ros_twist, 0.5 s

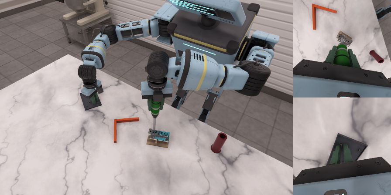R 554 -408 15, 0 0 -100, 99 12 0, 11. L 558 3 237, -1 0 -100, -67 74 0, 35. Base. Camera 990 261 798, -58 -40 -71, -58 81 1

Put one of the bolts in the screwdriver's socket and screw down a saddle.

right_twist: {linear: {x: 0.000, y: 0.000, z: 0.002}, angular: {x: 0.00, y: 0.00, z: 0.00}}
right_gripper: {position: 0.000}
left_twist: {linear: {x: 0.000, y: 0.000, z: 0.000}, angular: {x: 0.00, y: 0.00, z: 0.00}}
left_gripper: {position: 0.000}
cmd_vel: {linear: {x: 0.000, y: 0.000}, angular: {z: 0.000}}
